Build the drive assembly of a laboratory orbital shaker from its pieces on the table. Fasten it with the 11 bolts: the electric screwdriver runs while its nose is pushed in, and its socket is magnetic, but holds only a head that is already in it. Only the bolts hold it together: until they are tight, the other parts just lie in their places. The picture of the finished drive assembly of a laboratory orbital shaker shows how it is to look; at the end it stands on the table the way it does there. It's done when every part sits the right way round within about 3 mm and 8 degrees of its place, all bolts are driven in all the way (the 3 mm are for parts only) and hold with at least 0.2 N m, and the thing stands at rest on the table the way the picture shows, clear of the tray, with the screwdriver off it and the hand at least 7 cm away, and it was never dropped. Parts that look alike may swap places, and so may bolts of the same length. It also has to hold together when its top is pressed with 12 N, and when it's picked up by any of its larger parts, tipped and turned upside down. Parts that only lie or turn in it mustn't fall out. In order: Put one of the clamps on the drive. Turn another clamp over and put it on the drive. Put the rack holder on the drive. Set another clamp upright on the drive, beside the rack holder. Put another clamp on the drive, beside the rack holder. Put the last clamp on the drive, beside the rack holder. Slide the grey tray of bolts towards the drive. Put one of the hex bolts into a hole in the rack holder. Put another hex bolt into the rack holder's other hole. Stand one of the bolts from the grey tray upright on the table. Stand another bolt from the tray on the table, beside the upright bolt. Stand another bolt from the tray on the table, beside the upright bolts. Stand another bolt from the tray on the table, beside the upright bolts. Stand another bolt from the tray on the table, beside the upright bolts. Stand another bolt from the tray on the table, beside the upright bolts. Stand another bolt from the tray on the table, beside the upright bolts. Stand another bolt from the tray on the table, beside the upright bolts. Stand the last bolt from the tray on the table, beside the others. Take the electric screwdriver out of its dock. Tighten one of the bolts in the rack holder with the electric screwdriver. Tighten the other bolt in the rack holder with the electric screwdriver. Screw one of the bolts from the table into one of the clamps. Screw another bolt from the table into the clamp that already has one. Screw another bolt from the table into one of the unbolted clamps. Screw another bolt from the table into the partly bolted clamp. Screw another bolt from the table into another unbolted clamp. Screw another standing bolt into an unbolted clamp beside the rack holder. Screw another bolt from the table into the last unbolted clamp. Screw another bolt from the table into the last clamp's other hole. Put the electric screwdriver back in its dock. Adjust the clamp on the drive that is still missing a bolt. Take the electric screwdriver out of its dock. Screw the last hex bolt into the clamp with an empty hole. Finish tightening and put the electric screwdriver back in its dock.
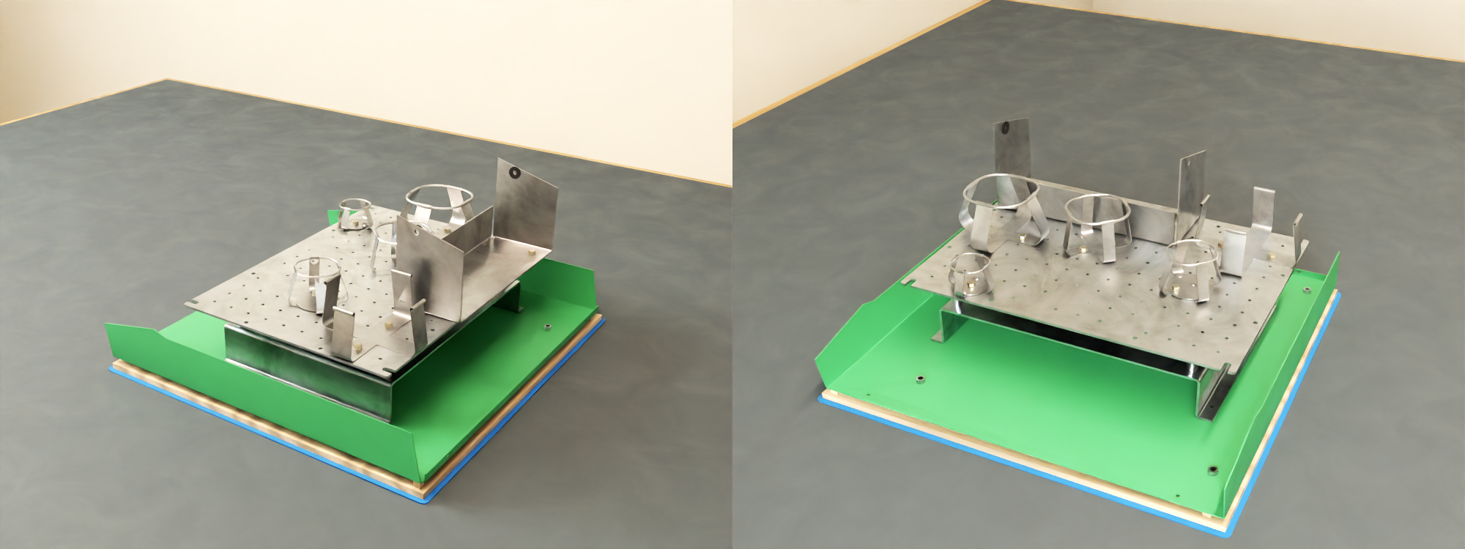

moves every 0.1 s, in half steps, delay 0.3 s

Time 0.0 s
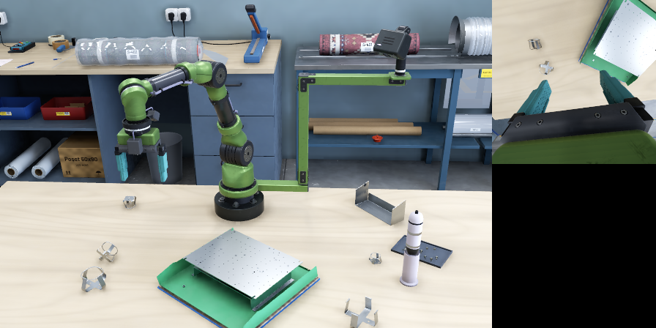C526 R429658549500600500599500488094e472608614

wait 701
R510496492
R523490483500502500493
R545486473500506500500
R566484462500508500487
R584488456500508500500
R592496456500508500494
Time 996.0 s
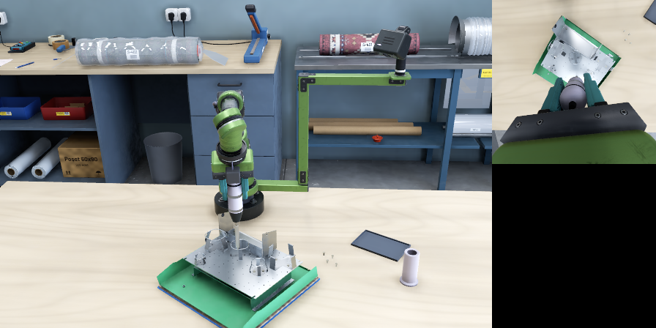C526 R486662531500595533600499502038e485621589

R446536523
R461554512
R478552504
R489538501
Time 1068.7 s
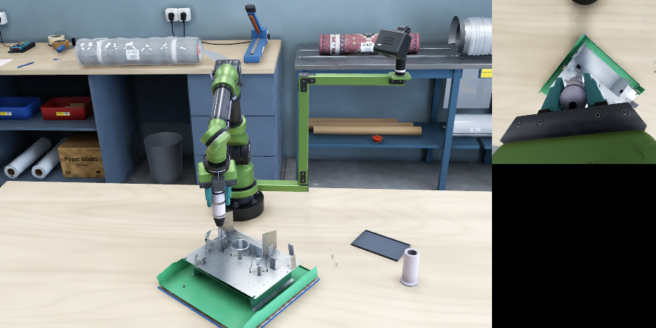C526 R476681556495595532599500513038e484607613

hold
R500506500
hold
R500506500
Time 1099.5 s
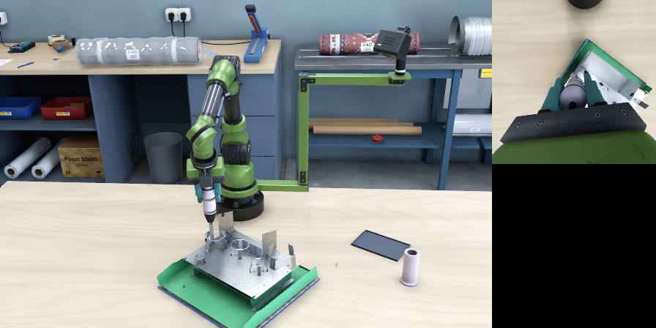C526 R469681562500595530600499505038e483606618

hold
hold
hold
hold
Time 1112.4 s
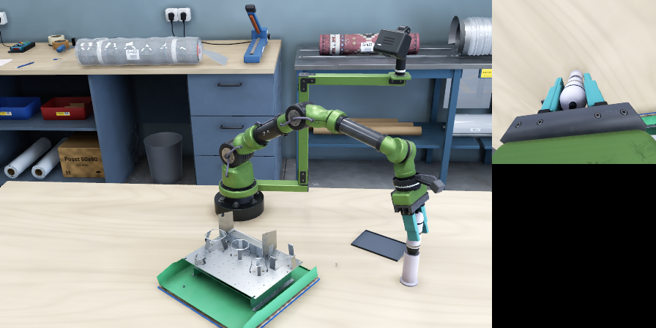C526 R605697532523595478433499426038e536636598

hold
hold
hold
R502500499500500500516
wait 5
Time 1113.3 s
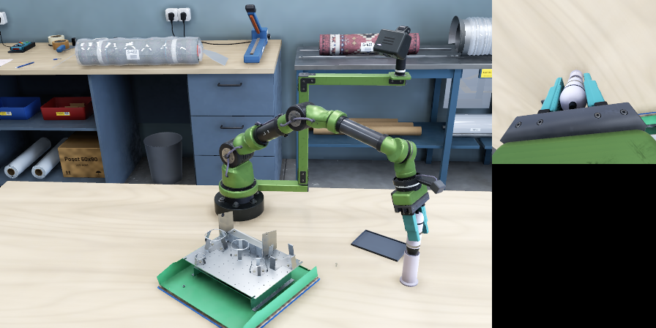C526 R605697532522595479433499426038e536637598

hold
hold
hold
hold
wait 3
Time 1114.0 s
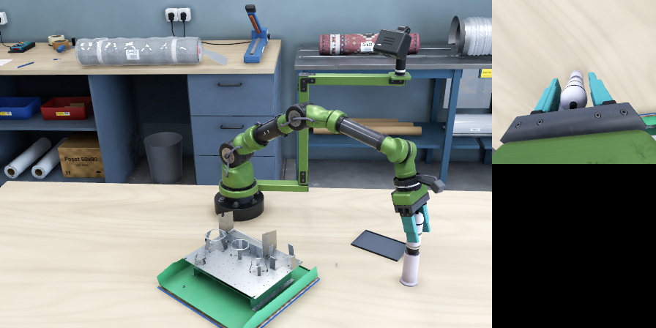C526 R605697532523595478433499426054e536637598

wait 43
R500492500500500500505
R498478499
R498454499500500500504
R499428498
R498416499
R494422500500498500500
R482440499499494502500
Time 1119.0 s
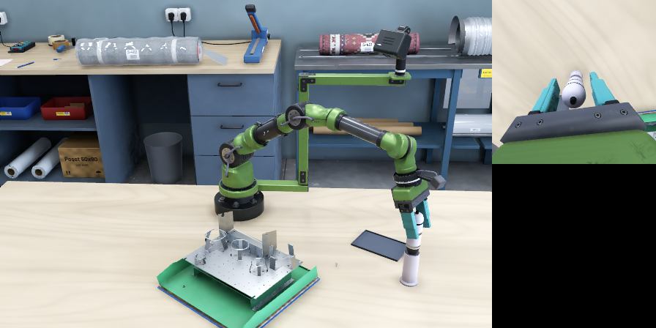C526 R605692532522595478433499426059e536636598

R458458493501488502500
R435474489503480503500
R415488485505472505505
R405498483505468505503
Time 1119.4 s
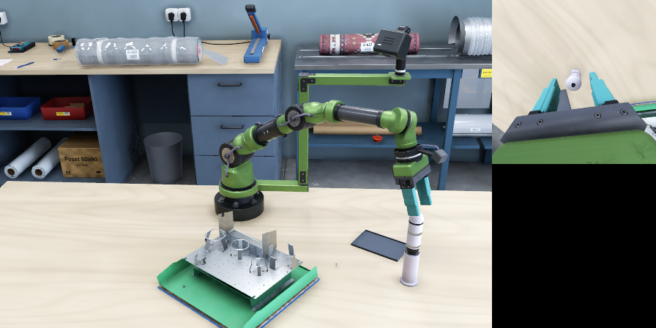C526 R603676532523595479434499425058e535636597

R400500479504466507500
R397502481504466507504
R396506487504466507500
R395508490502464507500
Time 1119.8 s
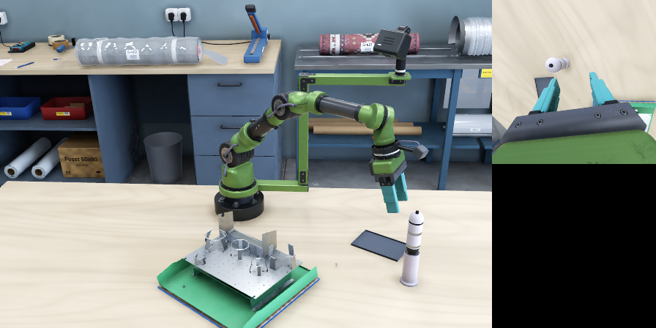C526 R586673529523596486450499414058e524627597

R393510496502464509500
R392516502502464509500
R393522506502464509500
R396524509502464509504
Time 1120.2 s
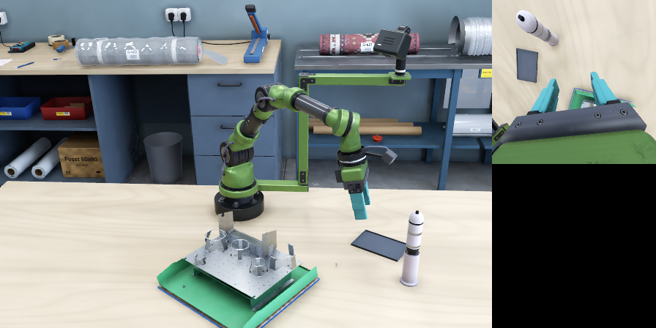C526 R564674525521598493473499404062e513621597

R397528514500462508500
R398532518500462508500
R401530523499462510500
R402530527499462510500
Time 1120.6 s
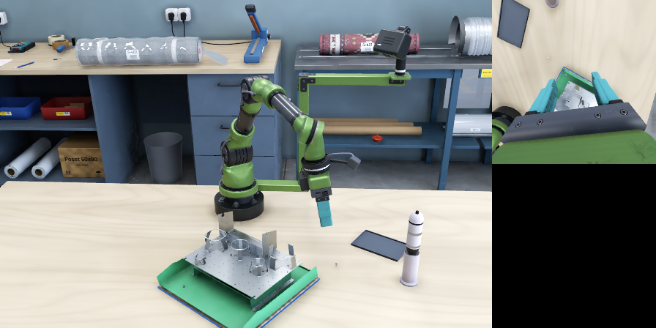C526 R541678527516599499500499400066e503616599

R402530532497462510500
R406532535497460510500
R407530539497460510500
R412534541498462508500
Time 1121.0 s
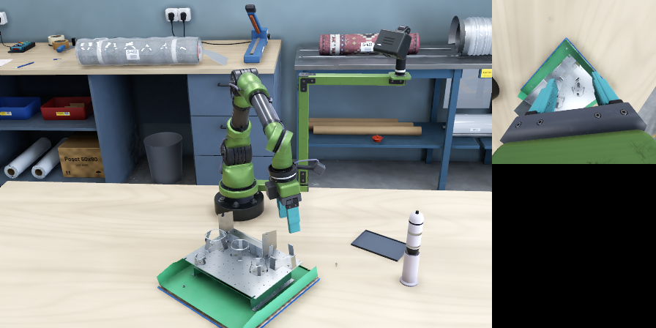C526 R519685531510600502528499404066e495612604

R421542541496464507500
R437544535497470505500
R458536524499480504500
R478524513499490502500
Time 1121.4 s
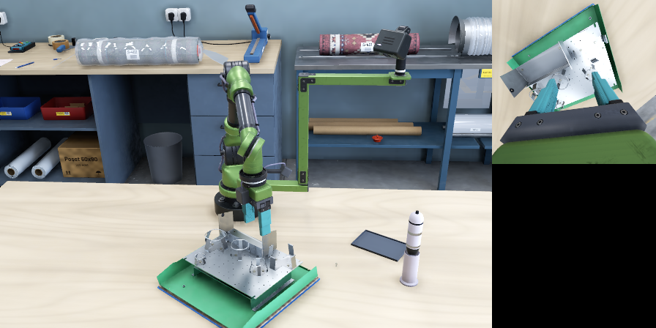C526 R499692540503600502555500416066e490608611

hold
R498502501
R500500500
hold
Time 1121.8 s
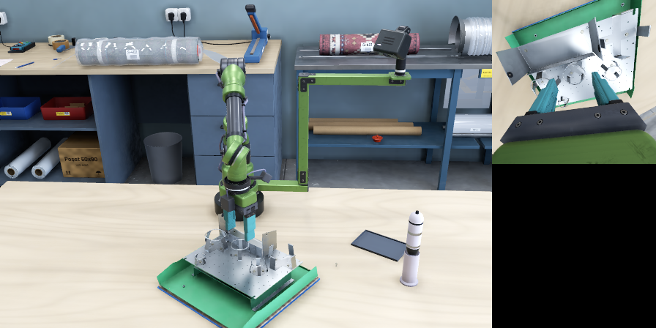C526 R489699545500600500568500426066e488607614

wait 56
R501510498
R501522498500500500503
R501530498
R501534498500500500496
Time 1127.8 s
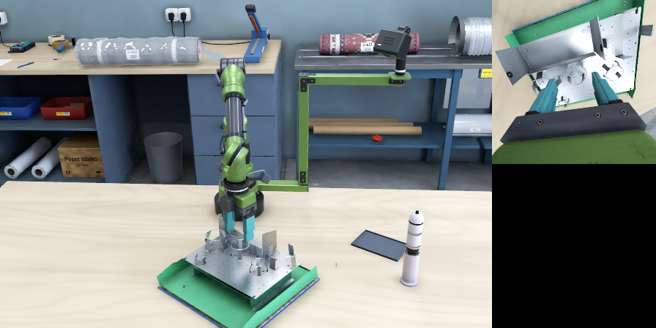C526 R489700545500600500568500426066e488607614

R501532498
R501528498
R500518500
hold
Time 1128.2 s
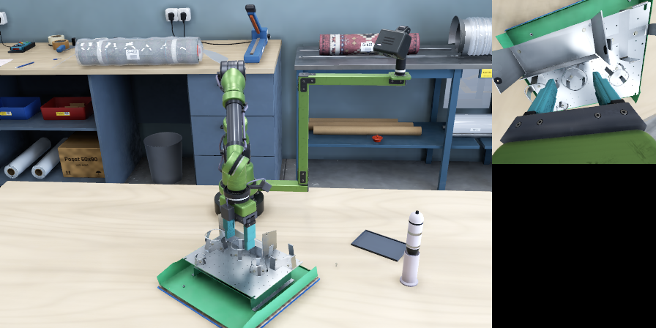C526 R489707545500600500568500426069e488608611

hold
hold
hold
hold
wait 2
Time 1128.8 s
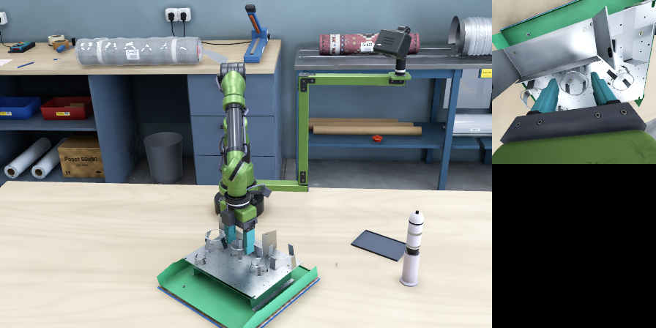C526 R489710545500600500568500426062e488609609

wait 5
R500500500500500500460
R500500500500500500460
R500500500500500500460
hold
R500500500500500500490
R500500500500500500490
R500500500500500500490
hold
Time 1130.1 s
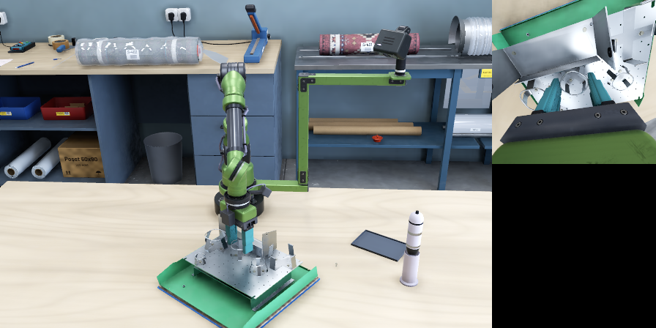C526 R489710545500600500568500426052e488609609

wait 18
R500500500500498500500
R500500500500496500500
R499500502500494500500
R499500502500492500500
hold
R499502502500492500500
R499502502500492500500
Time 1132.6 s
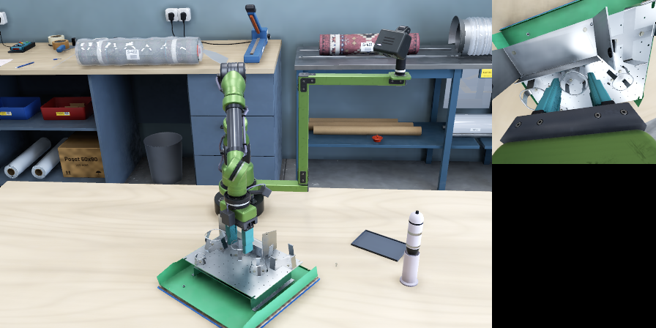C526 R489710545500600500568500427052e488609609

R499500502500492500500
R499500502500492500500
R499500502500492500500
hold
